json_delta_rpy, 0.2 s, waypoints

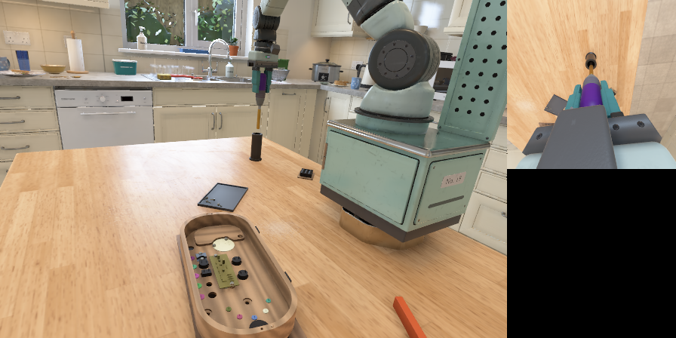R 40 -541 260, 0 0 -100, -100 -7 0, 34. Camera 606 414 370, -47 -81 -35, -87 48 7

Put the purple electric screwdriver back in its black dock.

{"arm": {"position": {"x": 0.4, "y": 0.4, "z": -1.0}, "grip": 0.00}}
